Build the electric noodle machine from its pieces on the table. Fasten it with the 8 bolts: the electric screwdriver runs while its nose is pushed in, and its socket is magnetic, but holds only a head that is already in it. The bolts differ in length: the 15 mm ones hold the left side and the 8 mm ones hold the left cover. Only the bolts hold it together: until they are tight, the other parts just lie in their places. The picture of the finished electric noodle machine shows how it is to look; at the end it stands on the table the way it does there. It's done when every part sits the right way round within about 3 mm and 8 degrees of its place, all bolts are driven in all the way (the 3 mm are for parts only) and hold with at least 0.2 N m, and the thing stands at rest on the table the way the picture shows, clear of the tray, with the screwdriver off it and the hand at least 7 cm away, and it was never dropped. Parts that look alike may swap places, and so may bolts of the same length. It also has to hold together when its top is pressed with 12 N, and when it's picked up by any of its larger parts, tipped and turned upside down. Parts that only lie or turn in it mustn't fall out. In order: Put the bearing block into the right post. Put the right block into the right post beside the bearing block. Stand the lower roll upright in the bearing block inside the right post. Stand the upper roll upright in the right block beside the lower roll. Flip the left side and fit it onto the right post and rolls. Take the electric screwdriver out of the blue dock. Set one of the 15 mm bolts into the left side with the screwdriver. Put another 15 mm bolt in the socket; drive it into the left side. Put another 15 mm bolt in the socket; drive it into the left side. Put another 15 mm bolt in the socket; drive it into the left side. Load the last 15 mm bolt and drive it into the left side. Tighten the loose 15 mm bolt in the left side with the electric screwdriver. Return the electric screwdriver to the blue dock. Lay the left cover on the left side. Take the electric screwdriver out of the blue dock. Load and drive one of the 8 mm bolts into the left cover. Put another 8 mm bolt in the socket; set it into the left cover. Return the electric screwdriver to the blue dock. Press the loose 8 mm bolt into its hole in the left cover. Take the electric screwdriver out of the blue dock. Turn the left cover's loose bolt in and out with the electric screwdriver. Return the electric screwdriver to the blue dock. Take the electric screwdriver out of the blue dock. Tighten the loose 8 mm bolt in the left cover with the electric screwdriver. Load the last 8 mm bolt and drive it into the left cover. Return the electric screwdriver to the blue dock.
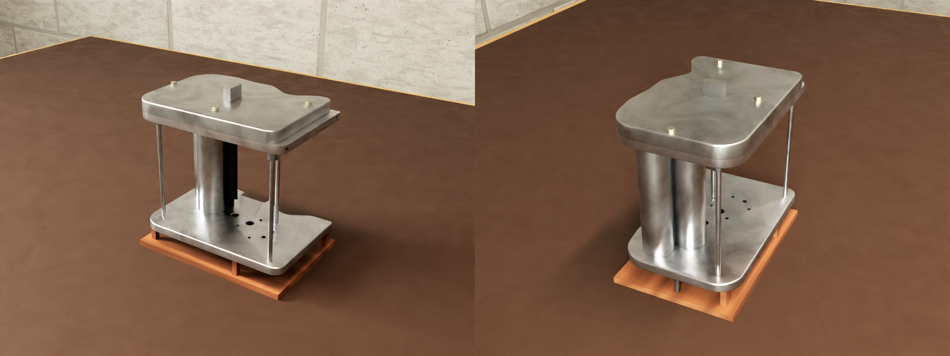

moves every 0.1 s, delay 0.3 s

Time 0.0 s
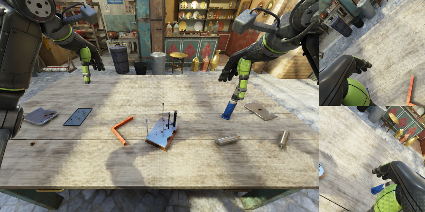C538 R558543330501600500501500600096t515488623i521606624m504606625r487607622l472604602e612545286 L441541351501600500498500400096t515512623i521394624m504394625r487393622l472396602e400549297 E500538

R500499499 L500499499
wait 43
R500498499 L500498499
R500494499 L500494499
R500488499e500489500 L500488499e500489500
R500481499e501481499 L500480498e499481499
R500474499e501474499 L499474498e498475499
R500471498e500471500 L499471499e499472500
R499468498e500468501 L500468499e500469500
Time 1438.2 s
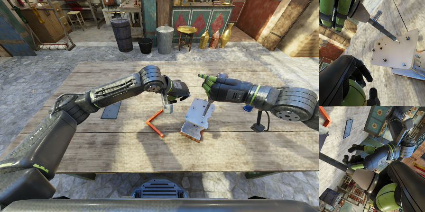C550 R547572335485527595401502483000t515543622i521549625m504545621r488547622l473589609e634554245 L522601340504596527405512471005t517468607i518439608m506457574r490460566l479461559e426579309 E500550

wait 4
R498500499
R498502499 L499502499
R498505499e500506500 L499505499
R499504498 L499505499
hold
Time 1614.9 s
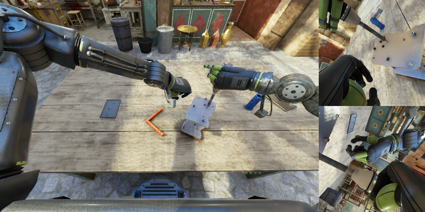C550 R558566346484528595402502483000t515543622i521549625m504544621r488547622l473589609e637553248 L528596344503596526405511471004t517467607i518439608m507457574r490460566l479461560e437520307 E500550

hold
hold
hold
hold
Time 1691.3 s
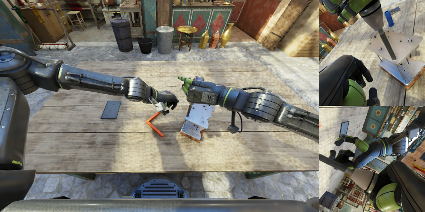C550 R529575336483527595402501483000t515543622i521549625m504544621r488547622l473589609e628570264 L514610332521598495423514438004t517467607i518439608m507457574r490460566l479461560e414540307 E500550

R499505500
R499505500
hold
hold
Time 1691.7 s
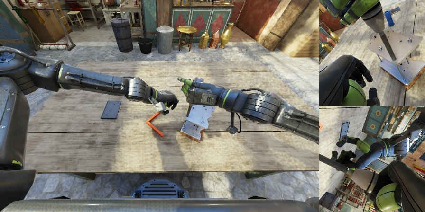C550 R529577336483527595402501482000t515543622i521549625m504544621r488547622l473589609e628570264 L514610332521598495423514438004t517467607i518439608m507457574r490460566l479461560e414540307 E500550

hold
hold
hold
R501503499
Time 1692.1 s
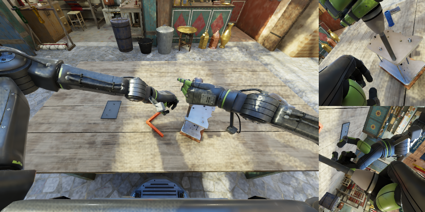C550 R529577336483527595402501482000t515543622i521549625m504544621r488547622l473589609e628570264 L514610332521598495423514438004t517467607i518439608m507457574r490460566l479461560e414540307 E500550

hold
hold
R500503500
hold
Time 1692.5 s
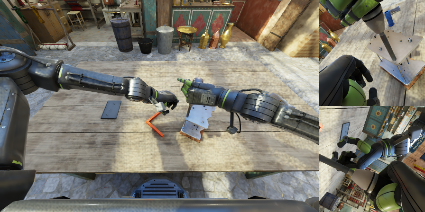C550 R529577336483527595402501482000t515543622i521549625m504544621r488547622l473589609e628570264 L514610332521598495423514438004t517467607i518439608m507457574r490460566l479461560e414540307 E500550

R499504499
hold
L499499499
hold
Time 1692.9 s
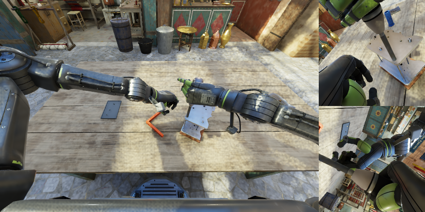C550 R529577336483527595402501482000t515543622i521549625m504544621r488547622l473589609e628570264 L514610332521598495423514438004t517467607i518439608m507457574r490460566l479461560e414540307 E500550

hold
hold
hold
hold
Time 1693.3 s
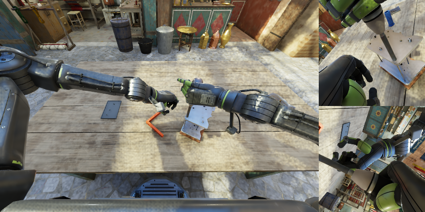C550 R529577336483527595402501482000t515543622i521549625m504544621r488547622l473589609e628571264 L513610332521598495423514438004t517467607i518439608m507457574r490460566l479461560e414540307 E500550

R500503499
hold
hold
R500504499
